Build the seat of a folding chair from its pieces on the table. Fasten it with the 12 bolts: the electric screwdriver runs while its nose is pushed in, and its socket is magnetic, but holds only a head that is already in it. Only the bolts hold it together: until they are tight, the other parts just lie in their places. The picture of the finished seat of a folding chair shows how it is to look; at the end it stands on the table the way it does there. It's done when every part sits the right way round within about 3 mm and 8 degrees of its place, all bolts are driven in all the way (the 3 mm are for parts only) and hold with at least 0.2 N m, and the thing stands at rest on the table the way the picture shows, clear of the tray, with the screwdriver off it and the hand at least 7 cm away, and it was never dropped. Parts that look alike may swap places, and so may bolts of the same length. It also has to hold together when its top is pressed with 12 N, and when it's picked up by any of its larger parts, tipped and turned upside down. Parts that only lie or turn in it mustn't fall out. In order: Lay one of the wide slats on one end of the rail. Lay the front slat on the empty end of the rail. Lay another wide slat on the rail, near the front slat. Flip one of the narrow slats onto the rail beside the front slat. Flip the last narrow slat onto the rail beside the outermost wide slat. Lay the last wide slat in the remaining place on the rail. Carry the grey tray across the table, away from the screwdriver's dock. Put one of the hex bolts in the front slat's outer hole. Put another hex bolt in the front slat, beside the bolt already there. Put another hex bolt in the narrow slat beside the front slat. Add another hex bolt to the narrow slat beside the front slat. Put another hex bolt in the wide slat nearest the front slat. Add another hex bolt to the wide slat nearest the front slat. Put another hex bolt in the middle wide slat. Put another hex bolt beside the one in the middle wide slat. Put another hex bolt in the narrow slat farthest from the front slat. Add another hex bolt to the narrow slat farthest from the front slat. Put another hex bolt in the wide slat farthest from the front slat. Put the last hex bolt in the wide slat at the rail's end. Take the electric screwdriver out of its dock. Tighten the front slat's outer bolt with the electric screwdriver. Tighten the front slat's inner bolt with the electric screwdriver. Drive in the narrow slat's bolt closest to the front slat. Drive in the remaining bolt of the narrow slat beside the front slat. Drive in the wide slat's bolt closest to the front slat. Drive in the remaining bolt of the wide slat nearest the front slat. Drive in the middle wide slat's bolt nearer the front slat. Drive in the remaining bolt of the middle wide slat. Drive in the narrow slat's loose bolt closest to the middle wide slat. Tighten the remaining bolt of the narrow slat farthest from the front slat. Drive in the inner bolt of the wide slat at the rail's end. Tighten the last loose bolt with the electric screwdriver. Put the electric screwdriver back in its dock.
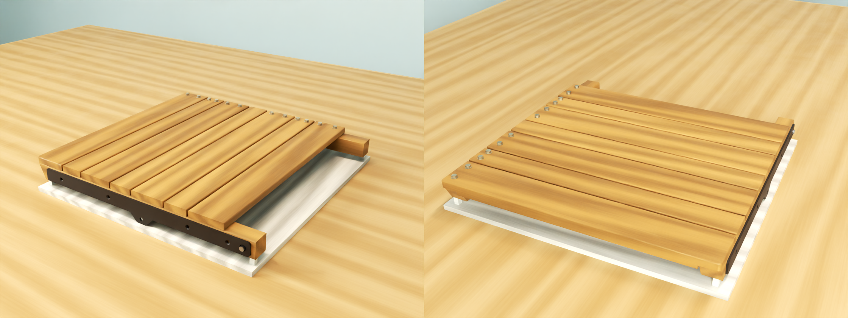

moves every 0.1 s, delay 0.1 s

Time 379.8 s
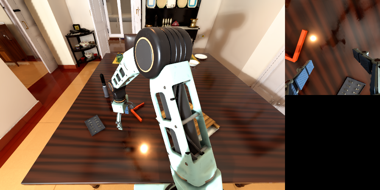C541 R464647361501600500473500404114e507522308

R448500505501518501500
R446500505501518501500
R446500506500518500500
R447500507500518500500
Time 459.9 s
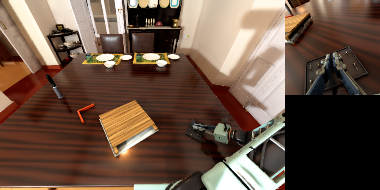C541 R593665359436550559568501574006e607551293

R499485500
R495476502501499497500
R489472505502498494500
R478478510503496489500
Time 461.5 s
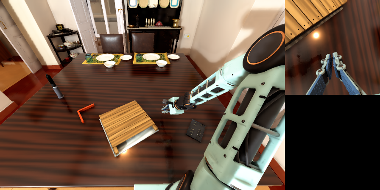C541 R537650385475584548488448585006e565519302

R474499512500491488500e455494514
R476499512500492489500
R478498510500492490500
R479497510500492490500
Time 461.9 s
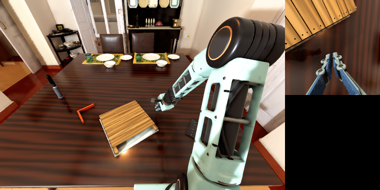C541 R527650390483588545468452582006e543517308

R479498510499492490500e449501504
R475499511499491489500
R474499512499491488500
R471499513498490487500e444511499
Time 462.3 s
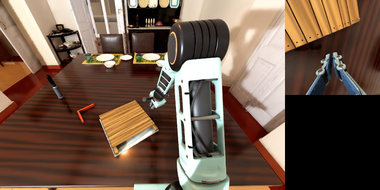C541 R516649395492590542450460577006e519518309

R467498514498488486500
R461498518497485483500
R456498519495483481500e437529497
R455497520495483480500
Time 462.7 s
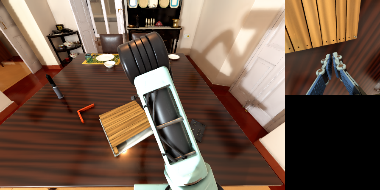C541 R502648401503593537430475567006e501524308

R462499518495485483500
R468502513496488487500
R480507509497492492500
R489512504499495496500
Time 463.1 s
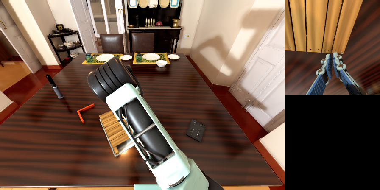C541 R486649408518593532414499551006e481540309

R497513502
hold
R500502500
hold
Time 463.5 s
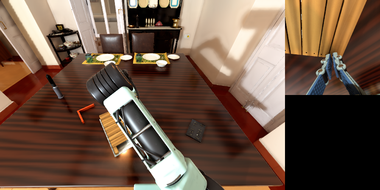C541 R485652409519593533413500550006e480542310

hold
hold
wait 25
R500502499
R500503499
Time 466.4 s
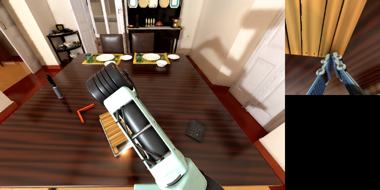C541 R485652408518593533413500550006e480542310

R500503500
R500503500
R500503501
R500502501
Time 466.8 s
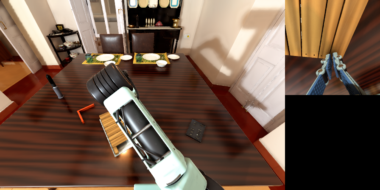C541 R485654408518593533413500550006e480543310

R500501501
R499501500
R499502499
hold
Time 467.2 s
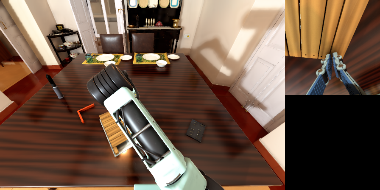C541 R485654408518593533413500550006e479543311

R500502498
R501503498
R502503499499500500500
hold
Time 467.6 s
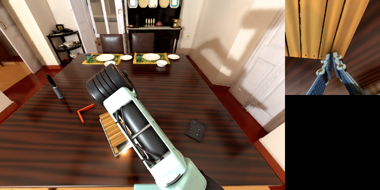C541 R485654408518593533413499550006e479543310

R502503500
hold
R501502501
hold
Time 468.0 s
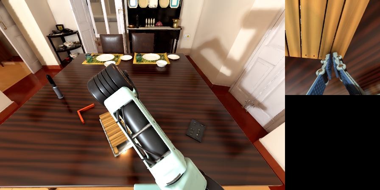C541 R485654409518593532413500550006e480543311

R500502500
hold
hold
hold
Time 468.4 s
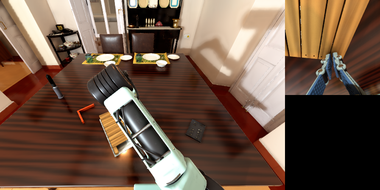C541 R485654408518593532413500550006e480543311

hold
hold
Re511495505
hold
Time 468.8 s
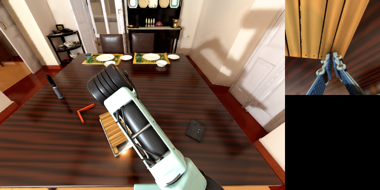C541 R485654409519593532413500550006e481542312

hold
hold
R501501500
R501501500500500500504
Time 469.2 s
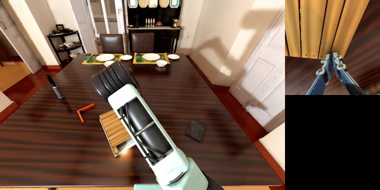C541 R485654408518593532413500550006e482542312

R501500500
R501499500
R501490500
R500479500
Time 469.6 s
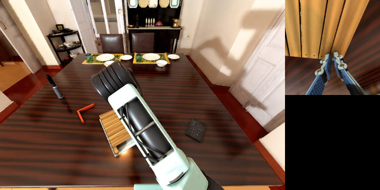C541 R486652408519593532413500550010e483541311

R500476499
R500480500
R500489500
hold
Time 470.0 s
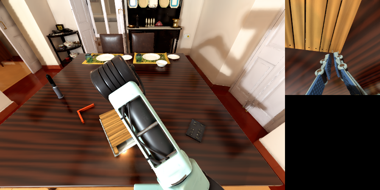C541 R486644408518593532413500550010e484537309

R500500500
hold
hold
hold
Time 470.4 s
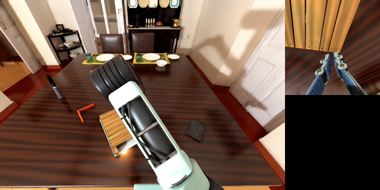C541 R486644408519593532413500550010e484537309

hold
hold
hold
hold
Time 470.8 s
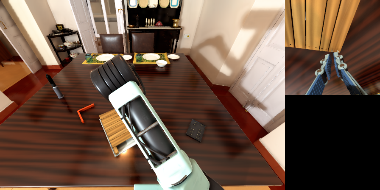C541 R486644408519593532413500550010e484537309

hold
hold
hold
hold
